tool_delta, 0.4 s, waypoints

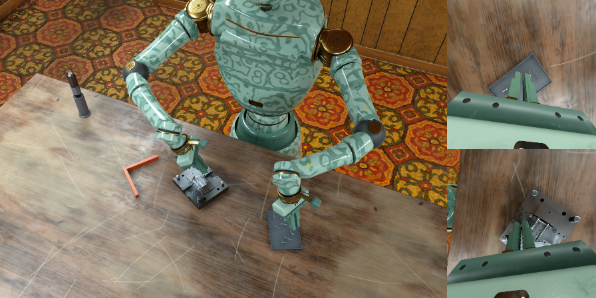R -89 1221 915, 48 88 -5, -9 0 -100, 6. L 198 1221 695, 18 96 -22, -75 -1 -66, 7. Base. Camera 1279, -1 77 63, 100 2 0

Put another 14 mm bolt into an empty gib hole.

R499500503500500500494 L502499517501507502501 B500500500
